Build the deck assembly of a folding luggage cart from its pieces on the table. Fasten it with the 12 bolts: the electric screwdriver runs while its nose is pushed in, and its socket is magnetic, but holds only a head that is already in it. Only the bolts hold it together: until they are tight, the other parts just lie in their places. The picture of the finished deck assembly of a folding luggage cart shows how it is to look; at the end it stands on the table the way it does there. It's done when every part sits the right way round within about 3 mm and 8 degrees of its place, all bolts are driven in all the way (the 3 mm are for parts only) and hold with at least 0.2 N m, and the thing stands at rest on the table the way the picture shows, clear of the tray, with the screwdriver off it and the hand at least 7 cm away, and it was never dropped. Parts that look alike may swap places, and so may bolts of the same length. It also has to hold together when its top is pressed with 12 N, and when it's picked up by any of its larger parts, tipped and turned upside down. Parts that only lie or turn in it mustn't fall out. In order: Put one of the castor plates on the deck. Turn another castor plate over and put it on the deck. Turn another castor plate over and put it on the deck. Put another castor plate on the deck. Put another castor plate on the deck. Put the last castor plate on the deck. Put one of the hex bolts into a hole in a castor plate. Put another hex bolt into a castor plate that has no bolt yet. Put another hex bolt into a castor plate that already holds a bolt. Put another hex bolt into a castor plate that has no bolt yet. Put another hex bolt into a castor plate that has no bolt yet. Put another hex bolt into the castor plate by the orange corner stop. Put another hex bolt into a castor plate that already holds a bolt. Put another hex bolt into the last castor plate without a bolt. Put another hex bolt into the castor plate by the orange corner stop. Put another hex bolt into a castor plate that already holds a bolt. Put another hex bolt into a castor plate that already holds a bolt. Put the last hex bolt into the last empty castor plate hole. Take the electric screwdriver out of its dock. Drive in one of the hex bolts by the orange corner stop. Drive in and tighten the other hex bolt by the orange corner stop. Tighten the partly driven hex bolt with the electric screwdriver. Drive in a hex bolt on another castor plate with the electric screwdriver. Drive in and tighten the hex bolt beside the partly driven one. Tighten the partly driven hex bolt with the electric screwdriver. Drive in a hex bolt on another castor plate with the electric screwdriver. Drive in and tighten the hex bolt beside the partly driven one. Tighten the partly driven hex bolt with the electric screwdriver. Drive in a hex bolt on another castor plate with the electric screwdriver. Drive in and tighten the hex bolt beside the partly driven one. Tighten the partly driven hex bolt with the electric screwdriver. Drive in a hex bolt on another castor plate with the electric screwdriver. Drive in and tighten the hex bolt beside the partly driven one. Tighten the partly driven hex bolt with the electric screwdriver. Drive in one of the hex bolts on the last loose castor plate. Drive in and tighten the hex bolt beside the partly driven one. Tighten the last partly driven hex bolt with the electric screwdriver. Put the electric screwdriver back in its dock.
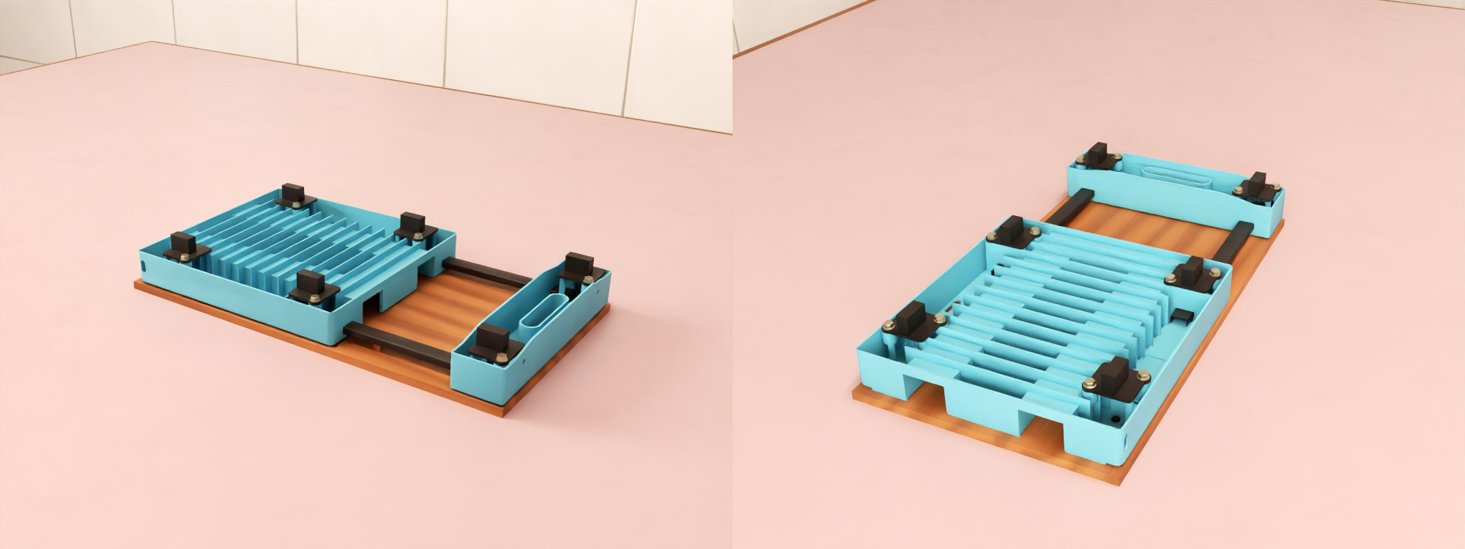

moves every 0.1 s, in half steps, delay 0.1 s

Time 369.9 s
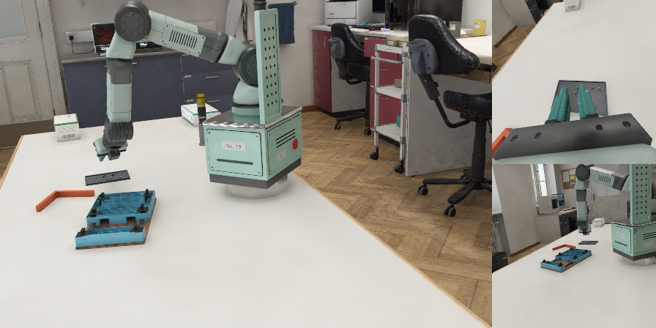C518 R365633689453554570583500556020e414521640

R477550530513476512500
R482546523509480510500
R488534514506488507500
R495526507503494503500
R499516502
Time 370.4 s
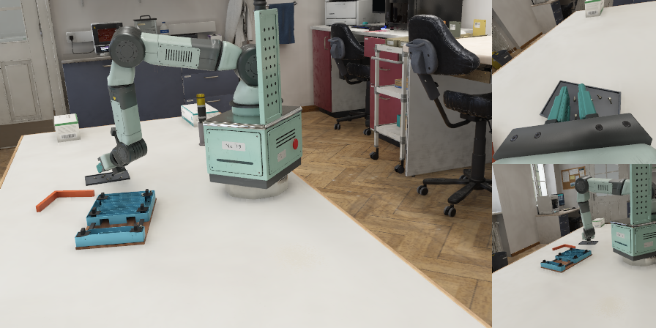C518 R361644695437543565572500570020e408538642

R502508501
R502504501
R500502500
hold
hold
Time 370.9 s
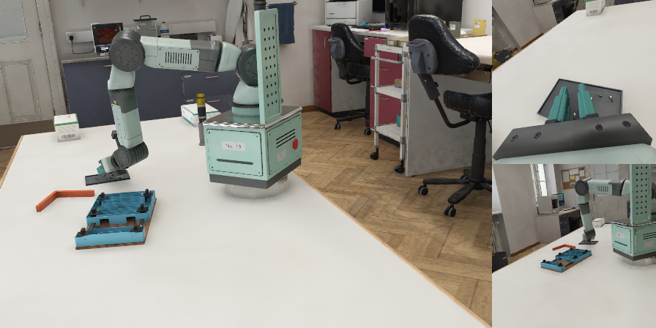C518 R361646696437543564571500570020e407541643

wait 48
R499494502500496500500
R500488506500492500500
R500484515502484501500
R498484521502478501500
R498494521500478500500
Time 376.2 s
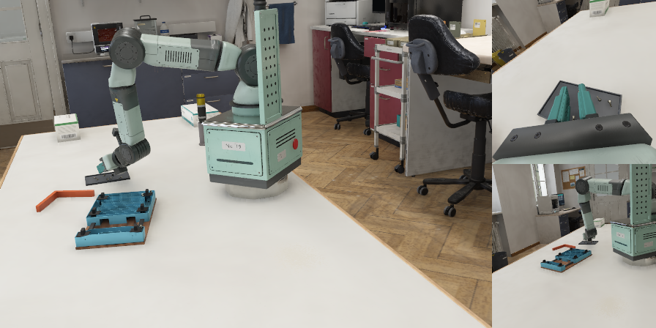C518 R361644697433543561567500574020e407539645

R498504514500482500500
R501514507500488500500
R500514504
R499512502
R500506500
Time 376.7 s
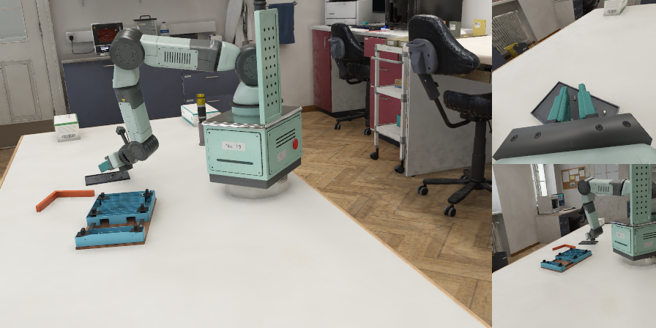C518 R361645700425543551556500583020e407541650

hold
hold
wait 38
R500502500500500500490
R496504500500502500500
R493506501
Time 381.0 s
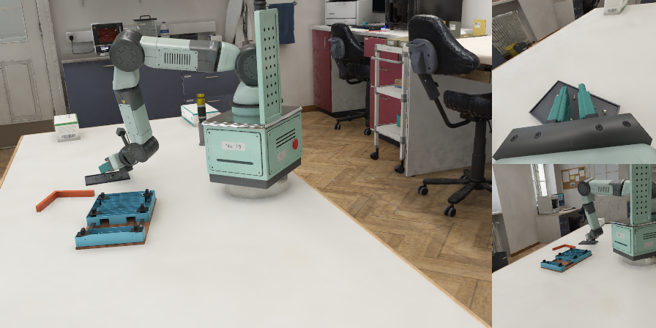C518 R361646700425542551557500582020e406542651

R494506500500504500500
R494508500500504500500
R496508500
R497510501
R500508500
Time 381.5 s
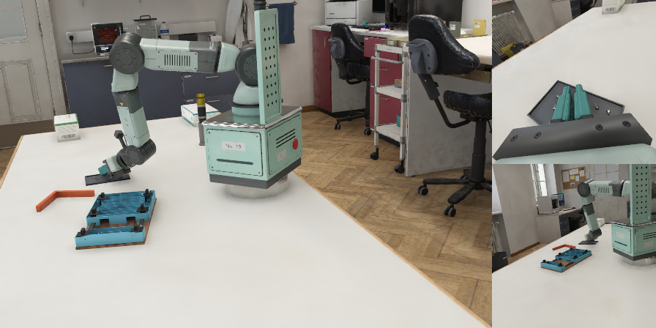C518 R359648701427543553559500581010e406544650

R500506500
R500504500
R500504500
hold
R500502500500500500490
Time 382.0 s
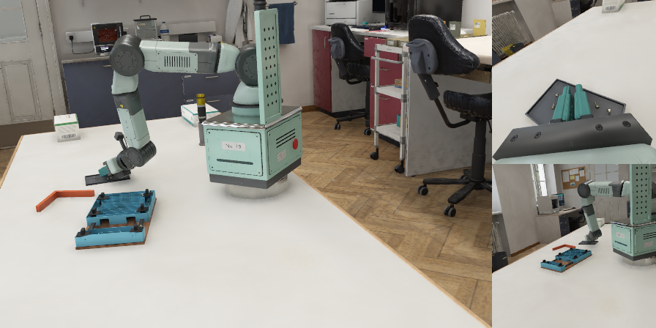C518 R359649701427542553559500581010e406545650

hold
hold
hold
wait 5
Re499494530
hold
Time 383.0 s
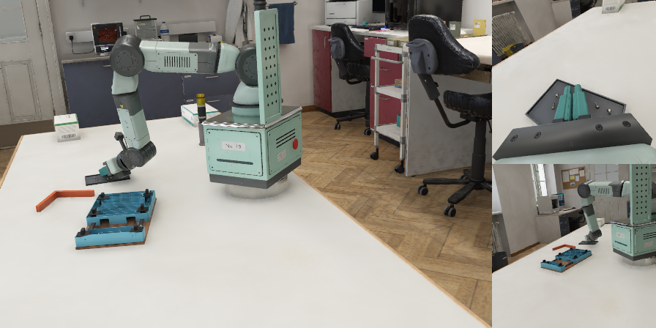C518 R359649701427542553559500581006e406546650

hold
hold
hold
hold
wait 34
R500500500
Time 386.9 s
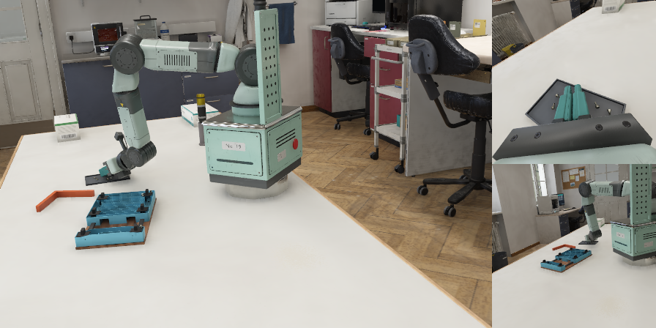C518 R359649701427542553559500581006e406545654

R501496498
R501490498
R501480498501502498500
R506468491502504494500
R512456481503506488500
R521446465505508483500
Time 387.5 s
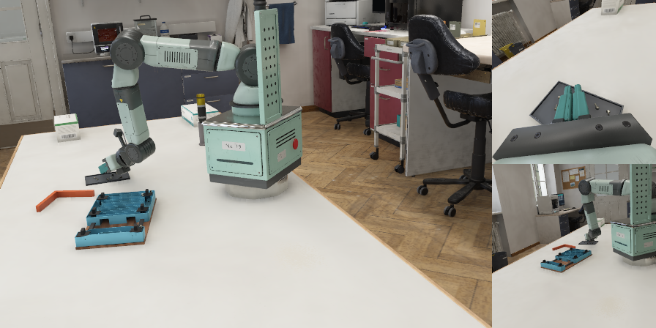C518 R360645700428543554560498580006e407540652

R530442454505510476500
R537448441506510470500
R541460435503508465500
R543470427500506463500
R542480424497502464500
